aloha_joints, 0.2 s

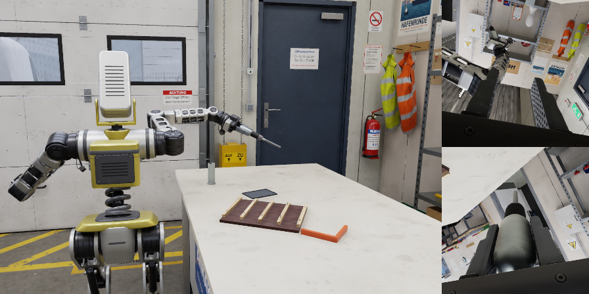R joints 104 -16 88 102 30 40 -112, 282 -616 1065, -42 -81 -41, 80 -54 25, 36. L joints 26 41 -21 111 -53 61 118, 399 72 971, 0 -100 1, 100 0 0, 40. Torso joints 306. Base. Camera -1422 -129 1301, 97 -19 -17, -20 -98 0
[0.449, 0.711, -0.373, 1.931, -0.932, 1.057, 2.063, 0.36, 1.811, -0.273, 1.529, 1.775, 0.521, 0.706, -1.962, 0.32, 0.306, 0.000, 0.000, 0.000]

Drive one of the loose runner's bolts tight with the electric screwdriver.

[0.448, 0.712, -0.373, 1.931, -0.932, 1.057, 2.064, 0.36, 1.715, -0.244, 1.510, 1.836, 0.486, 0.567, -1.968, 0.23, 0.306, 0.000, 0.000, 0.000]
